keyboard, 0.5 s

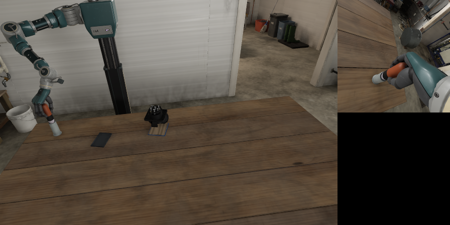R -721 610 966, -1 100 -2, -39 -2 -92, 27, tips 15 26 124, 24 68 125, 5 67 126, -10 43 56, -22 42 51. Base. Camera 761, -3 56 83, 100 6 0

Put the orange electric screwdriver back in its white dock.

> z21 thumb 0 -21 2 index 1 18 1 middle 0 17 2 ring 0 -2 4 little 0 -1 2
